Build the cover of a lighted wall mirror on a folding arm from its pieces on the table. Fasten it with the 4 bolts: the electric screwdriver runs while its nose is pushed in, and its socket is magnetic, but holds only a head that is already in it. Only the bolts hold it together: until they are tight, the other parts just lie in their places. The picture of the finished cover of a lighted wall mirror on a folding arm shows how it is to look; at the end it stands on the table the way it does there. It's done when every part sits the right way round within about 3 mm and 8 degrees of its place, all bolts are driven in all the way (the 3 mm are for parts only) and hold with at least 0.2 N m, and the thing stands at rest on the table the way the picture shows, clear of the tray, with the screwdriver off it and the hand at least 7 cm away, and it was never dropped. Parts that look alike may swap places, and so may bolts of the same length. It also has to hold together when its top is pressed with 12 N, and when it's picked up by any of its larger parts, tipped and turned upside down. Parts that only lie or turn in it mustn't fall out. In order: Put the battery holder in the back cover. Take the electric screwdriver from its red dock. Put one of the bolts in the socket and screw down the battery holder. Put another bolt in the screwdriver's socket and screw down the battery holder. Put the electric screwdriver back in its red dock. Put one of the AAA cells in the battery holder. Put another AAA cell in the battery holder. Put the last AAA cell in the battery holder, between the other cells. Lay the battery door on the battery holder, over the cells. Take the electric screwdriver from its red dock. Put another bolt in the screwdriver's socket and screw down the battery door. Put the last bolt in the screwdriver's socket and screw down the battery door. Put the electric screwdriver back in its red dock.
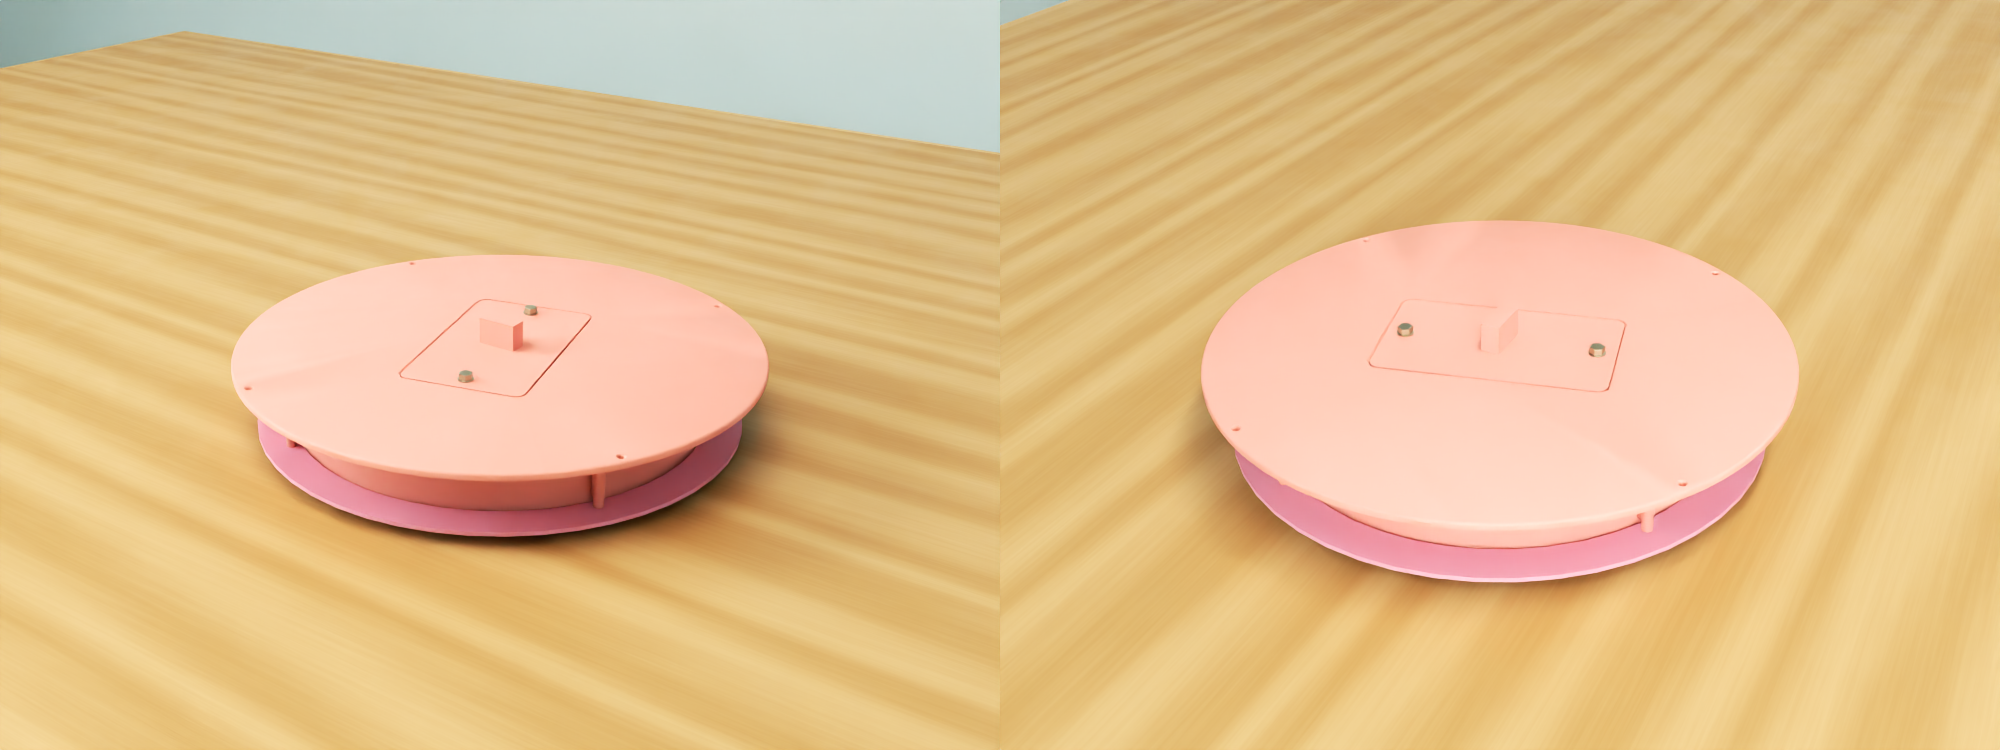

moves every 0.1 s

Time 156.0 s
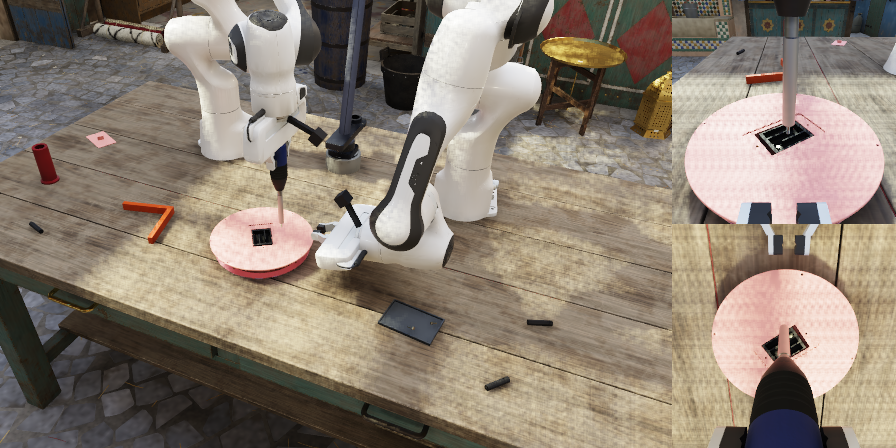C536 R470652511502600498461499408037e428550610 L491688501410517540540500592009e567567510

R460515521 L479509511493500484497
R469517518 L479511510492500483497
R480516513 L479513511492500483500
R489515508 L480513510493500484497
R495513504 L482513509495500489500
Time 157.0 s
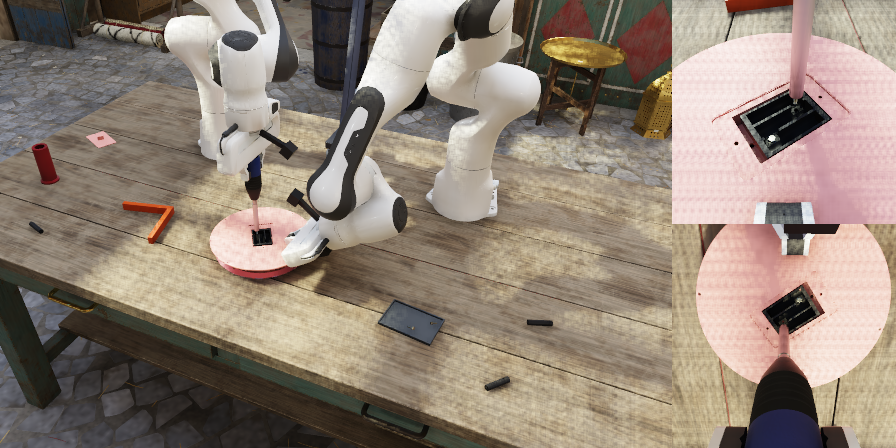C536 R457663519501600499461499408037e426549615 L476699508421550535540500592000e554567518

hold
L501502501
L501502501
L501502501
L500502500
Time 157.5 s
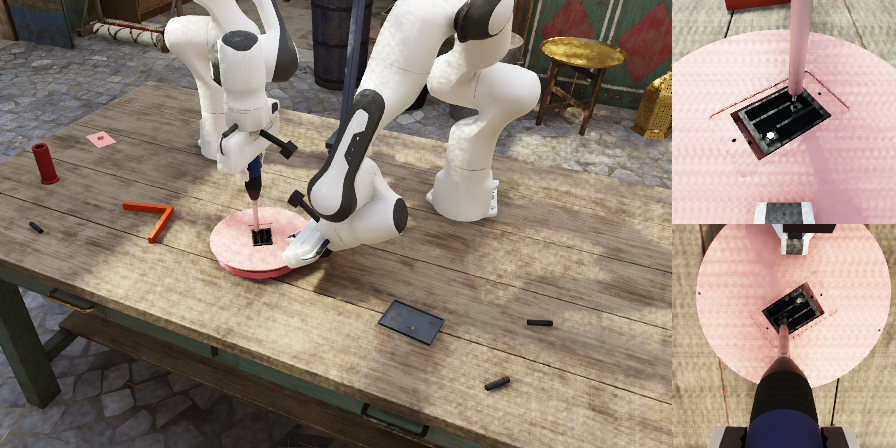C536 R457663519501600499462499408037e426549615 L477700508421550535540500592000e554567517

L500503500
hold
L501504500
hold
hold
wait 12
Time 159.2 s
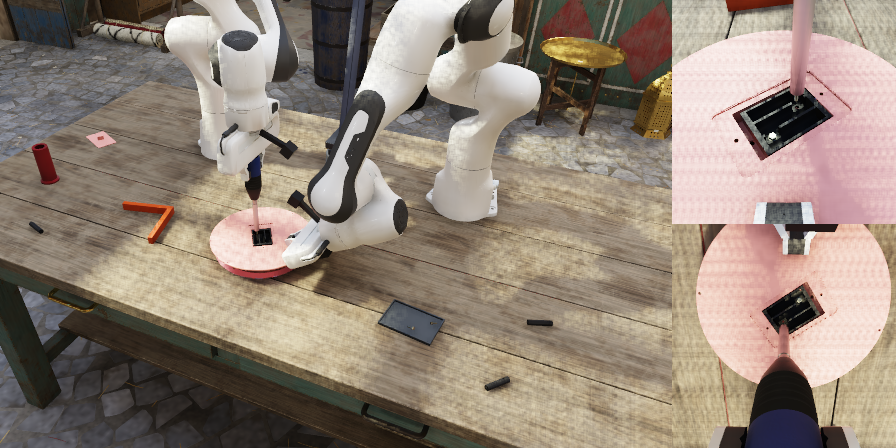C536 R457663519501600499462499408037e426549615 L477700507420549535540500592000e554567517

hold
hold
hold
hold
hold
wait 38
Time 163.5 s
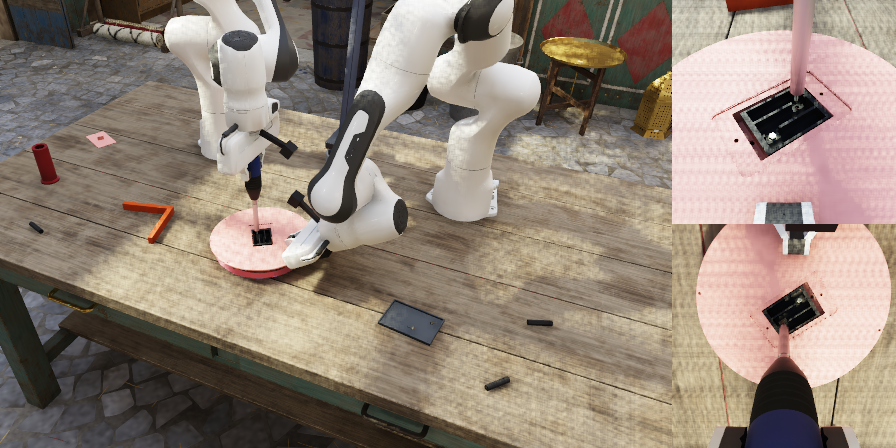C536 R457663519501600499462499408037e426549615 L477700507420549535540500592000e554567517

hold
hold
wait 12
R502500500
R503501500
R503502500
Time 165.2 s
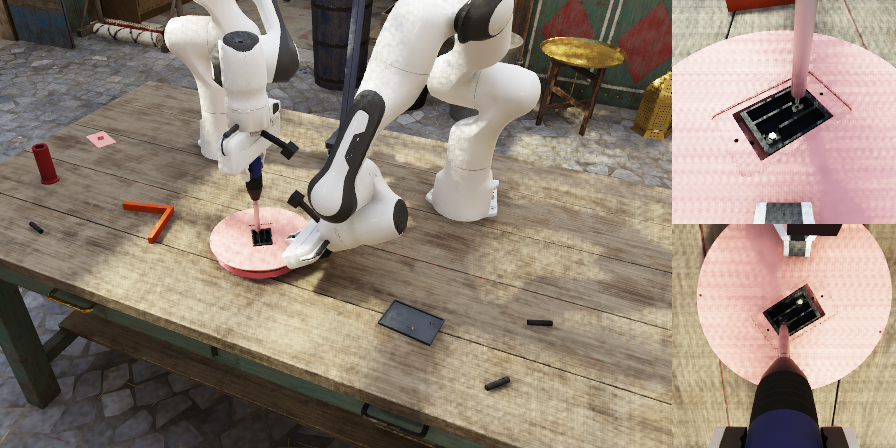C536 R458663519501600499462499408037e426549614 L477700507420549535540500592000e554567517

R501502500
R500502500
R500502500
R500502499
R500502500
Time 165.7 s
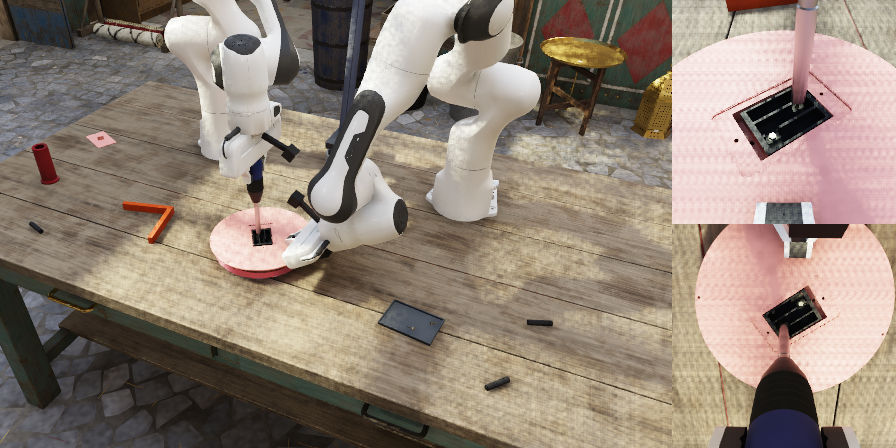C536 R458665519501600499462499408037e426549613 L477700507420549535540500592000e554567517

hold
hold
hold
hold
hold
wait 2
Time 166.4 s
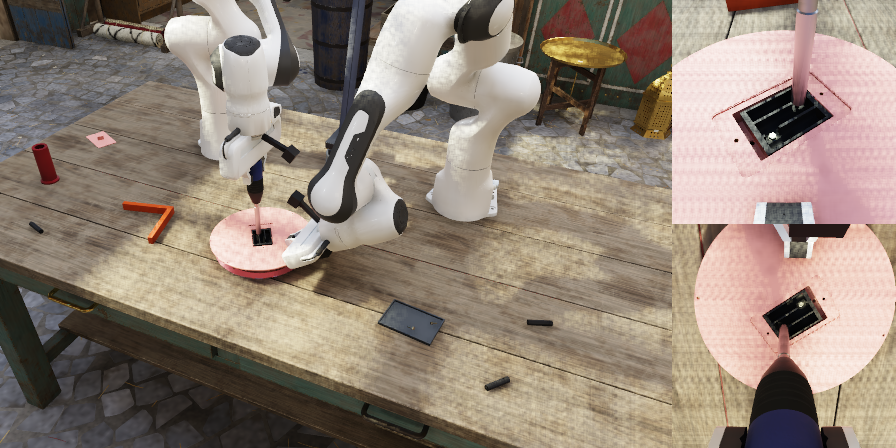C536 R458665519501600499462499408037e426549613 L477700507420549535540500592000e554567517

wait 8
R500500500
R500502500
R500503500
R500504500
R500504500
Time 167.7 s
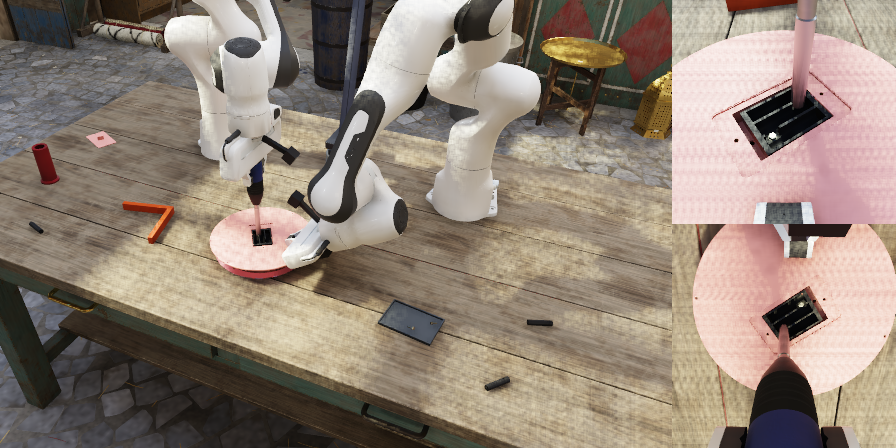C536 R458666519501600499462499408037e426549612 L477700507420549535540500592000e554567517

R500504500
R500504500
R500505500
hold
R500504501
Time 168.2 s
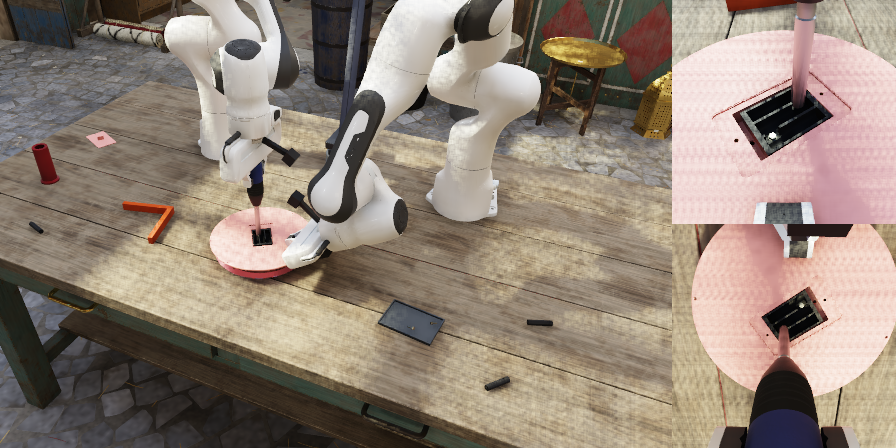C536 R458667519501600499462500408037e426549611 L477700507420549535540500592000e554567517

R500504501
hold
hold
hold
R500504500
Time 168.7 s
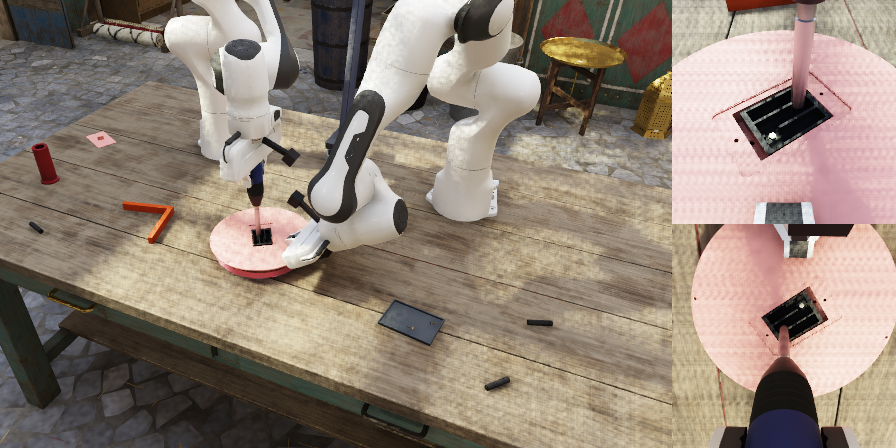C536 R458667519501600499462500408037e426549611 L477700507420549535540500592000e554567517

hold
R500504501
R500504501
hold
hold
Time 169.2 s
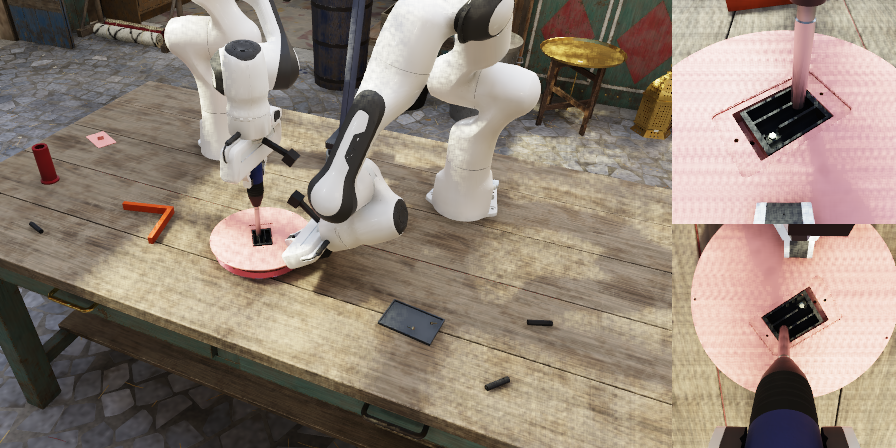C536 R458667519501600499462500408037e426549611 L477700507420549535540500592000e554567517

R500504500
hold
R500504501
R500504501
hold
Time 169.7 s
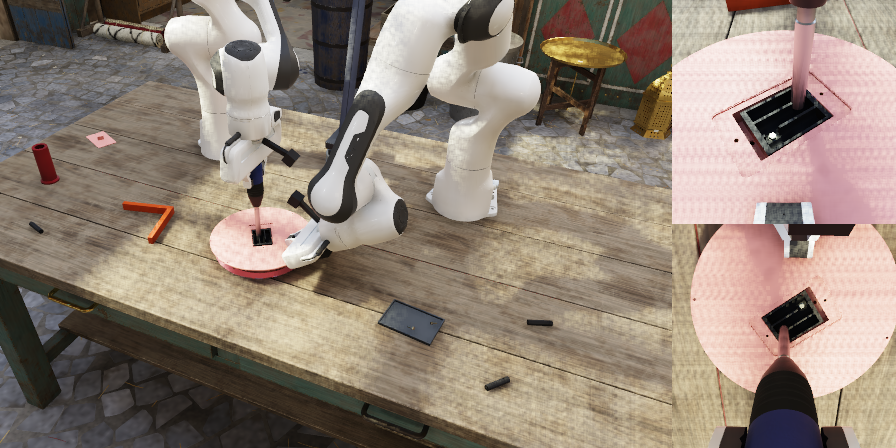C536 R458668519501600499462499408037e426550611 L477700507420549535540500592000e554567517

hold
hold
R500504500
hold
R500504501
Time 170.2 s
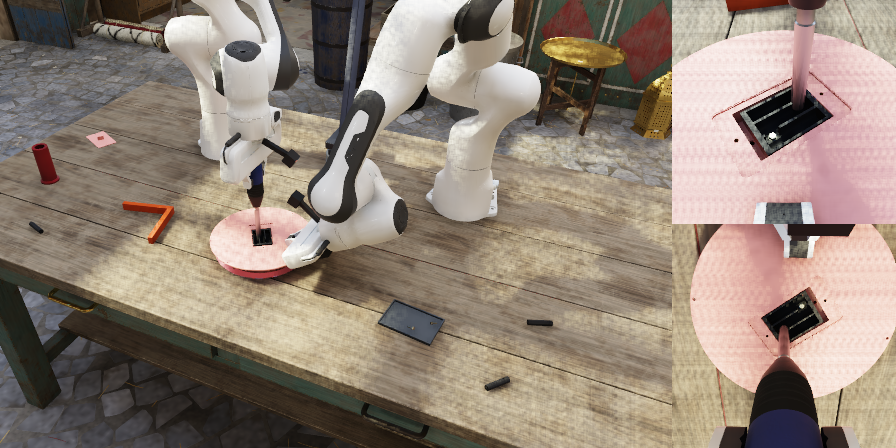C536 R458668519501600499462500408037e426550611 L477700507420549535540500592000e554567517

R500504501
hold
R500504500
hold
hold
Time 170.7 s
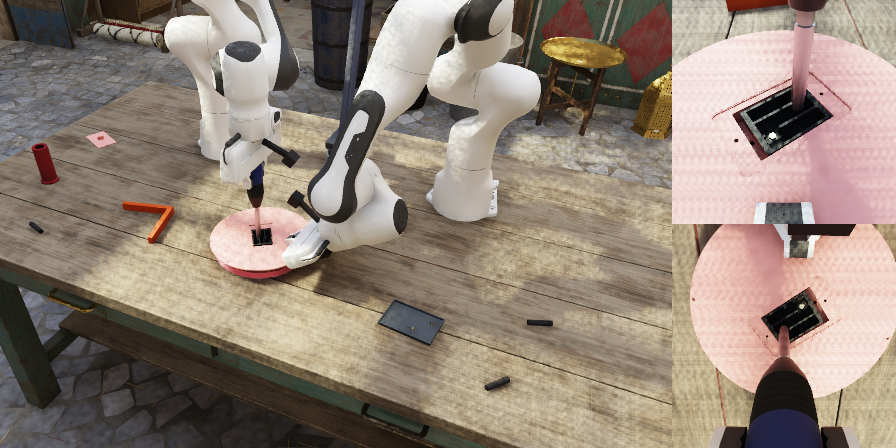C536 R458668519501600499462500408037e426550610 L477700507420549535540500592000e554567517

R500504501
hold
hold
hold
hold
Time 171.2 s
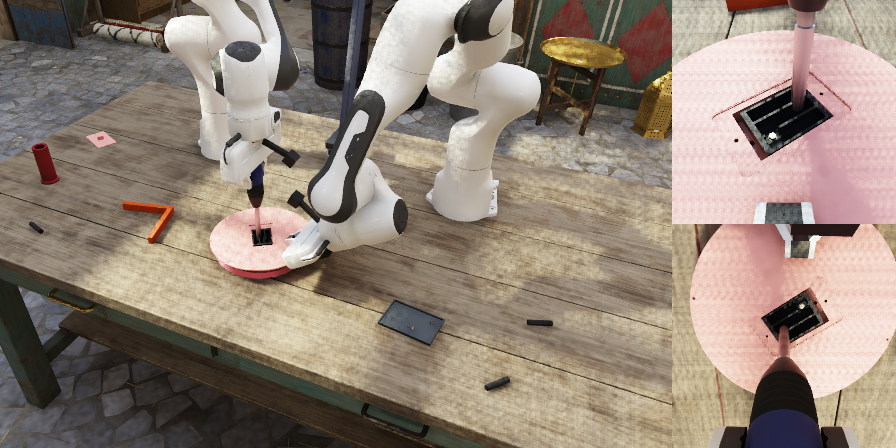C536 R458668519501600499462500407037e426550610 L477700507420549535540500592000e554567517

hold
hold
hold
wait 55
R500502500
R501499500
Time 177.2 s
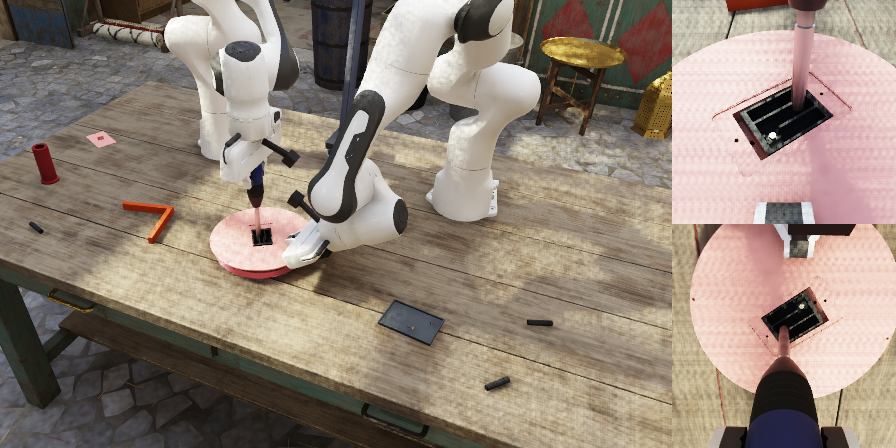C536 R458668519501600499462500408037e426550611 L477700507420549535540500592000e554567517

R500495501
R500493501
R500490501
R501486500
R501481500
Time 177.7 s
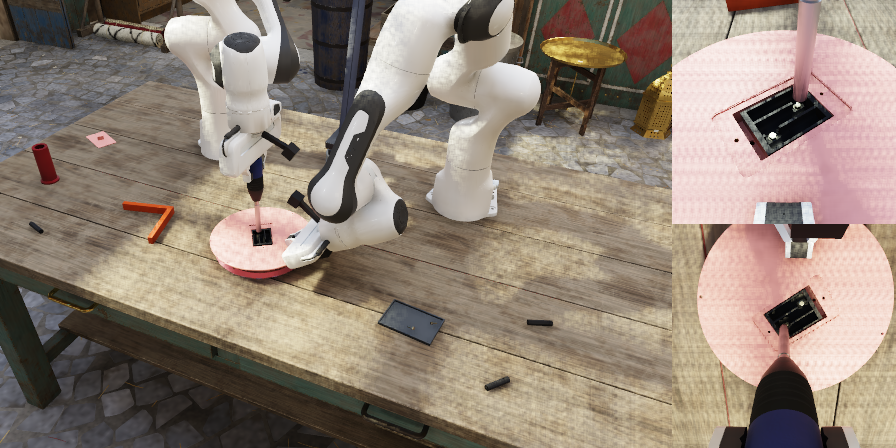C536 R458663519501600499462499408037e426549614 L477700507420549535540500592000e554567517

R500474499 L501503501
R496469500 L502500501
R489469503 L503495500
R474476509 L510489495
R459485516 L519484490
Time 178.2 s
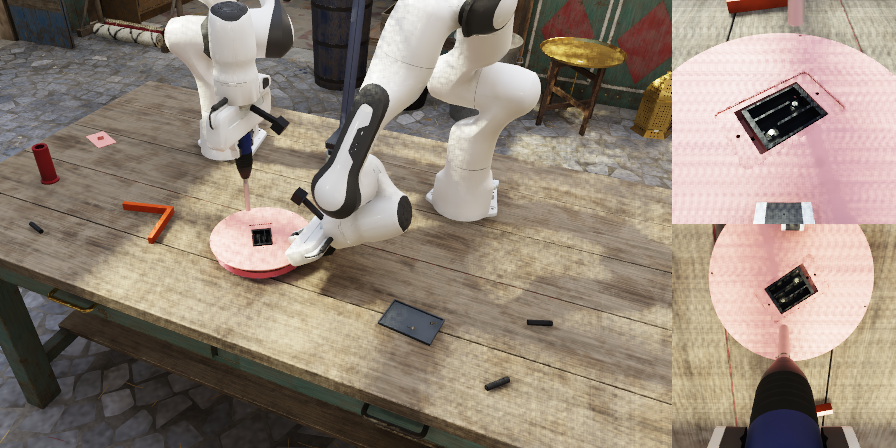C536 R451650522501600499462499408037e427547626 L480697506420550534540500592000e555565519

R451491519 L526482487
R451494520 L528480487498502500540
R450497519 L530482483493505500540
R449497517 L532485479487509501540
R449496516 L532492476480515503540
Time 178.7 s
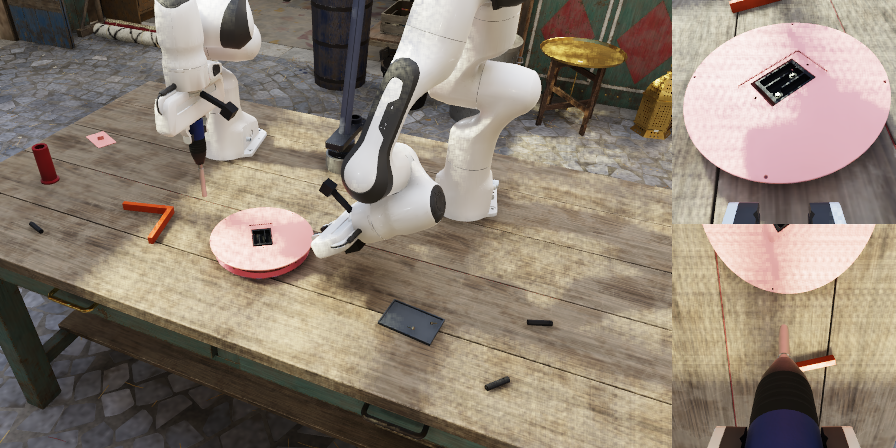C536 R424647531502600499462499408037e425547640 L496688498423554534548513587032e565557526

R449495514 L531497474473520503532
R449496514 L528501474470522503500
R449497514 L526503473470522503500
R449497513 L526505473471523503500
R449496511500501501500 L525505473472524502500
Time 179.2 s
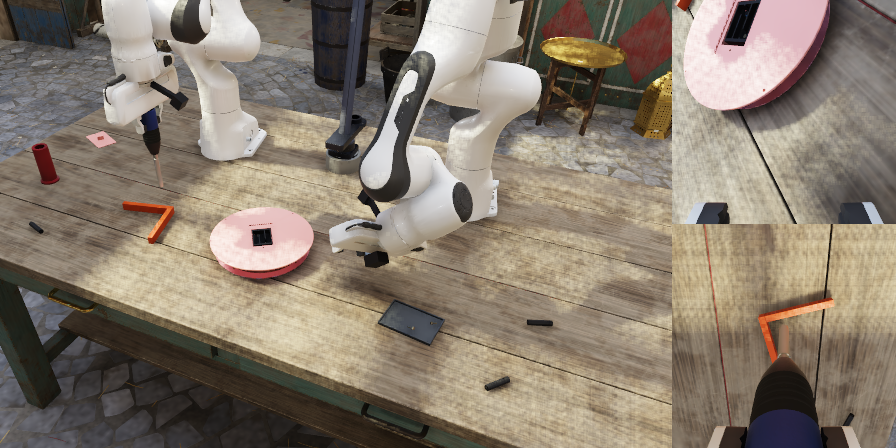C536 R400646538502600499462500408037e424547645 L509689485432566532572551547057e569556527

R450495511 L525504473473525501500
R451495513 L525502473474526501500
R451496517 L526501472474526501500
R452497522 L527502473475527501500
R453496526 L527502473477528500500
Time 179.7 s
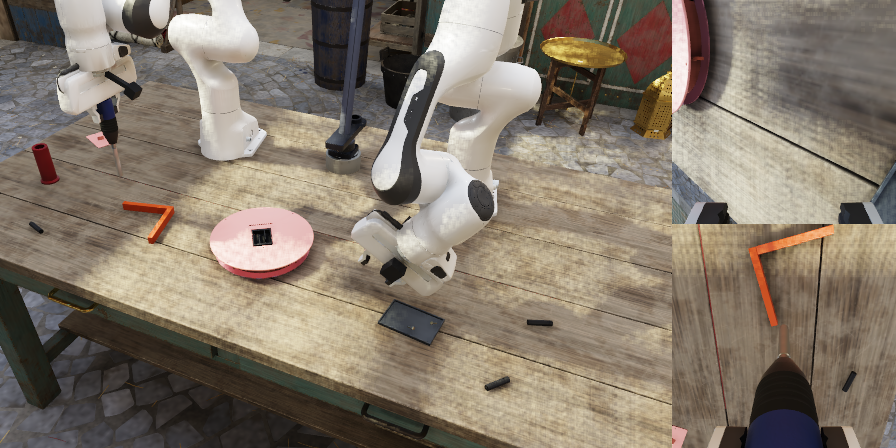C536 R374644546501600499461500408037e422547646 L523690471445579526577560480057e572556525

R454495527 L527503474478529500500
R456497528 L525502473478530500500
R457499529 L525502472479530499500
R457499530 L523501471480531498500
R456498530 L524501471482531498500
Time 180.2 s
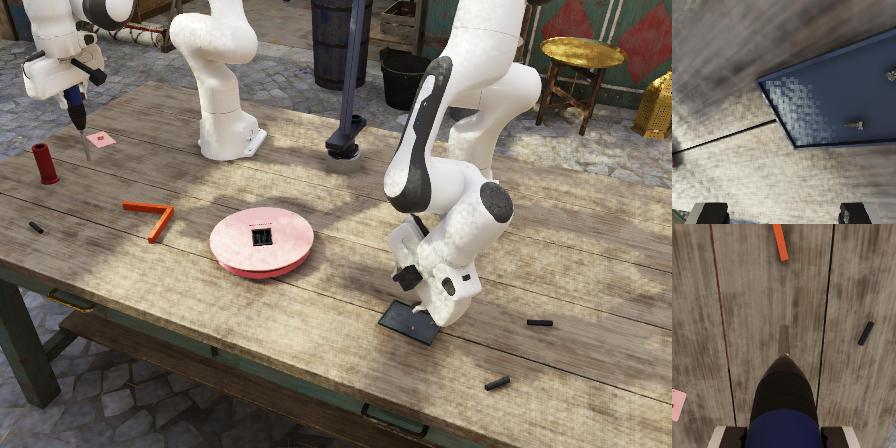C536 R350643561501600499461499408037e420547647 L537691456459589521547540422057e574558522

R456497529 L526501471483532498500
R457497528 L527501472484532497500
R456497528 L526501473485533497500
R453496528 L526501473485534496500
R452496526 L527503473487534496500
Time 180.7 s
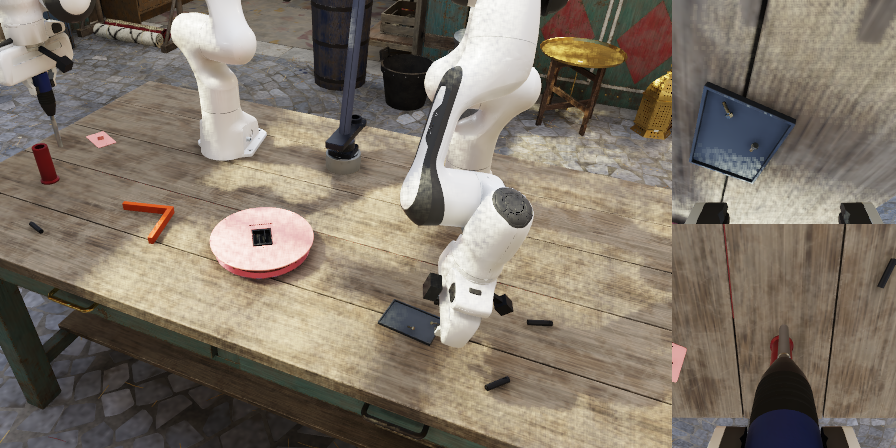C536 R324642578502600499461500408037e415547643 L552692440476596513484509402057e576560517

R452497523 L527504472488534495500
R458501520 L527504471489534495500
R466505516 L525503471490535494500e501509488
R480514509 L526502471491535494500
R493523503 L525502472492534493500
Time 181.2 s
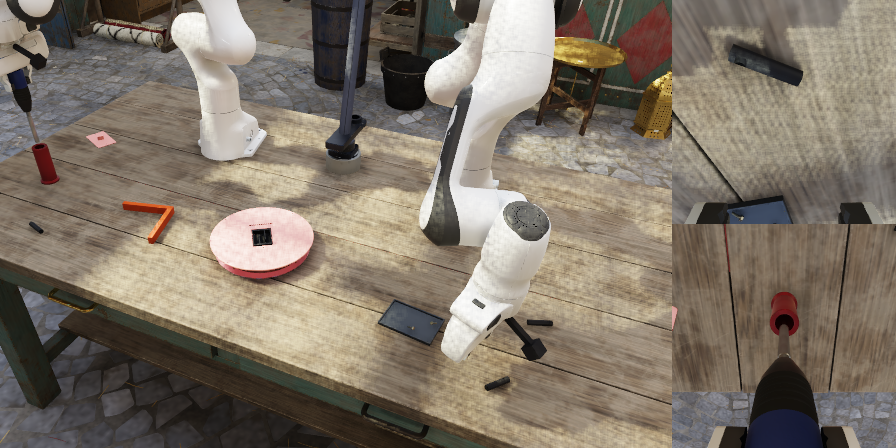C536 R307644586501600499461500408037e406547634 L565693426491599507431499428057e579565510

R501529499 L523507476494530494500
R502530499 L517513482495525495500
R502530499 L511516490496515497500
R501530499 L504514497498506499500
R501525498 L501509500
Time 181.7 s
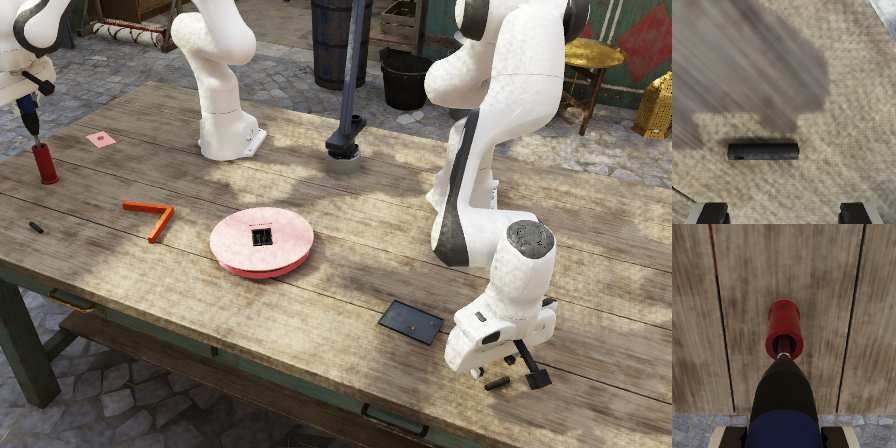C536 R307660585501600499461500408037e401549625 L573699418500600501409500459057e581571504

R501518499 L500504500
R500508500
hold
hold
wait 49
R500500499
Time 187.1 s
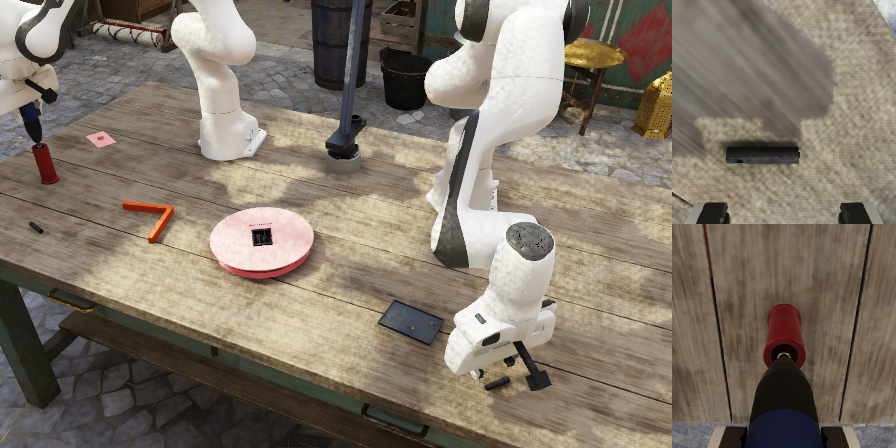C536 R308665585501600499461500408037e399550622 L573700418500600501409500458057e581571504

R500503499
R500506500
R501508500
R501507500
R500506500
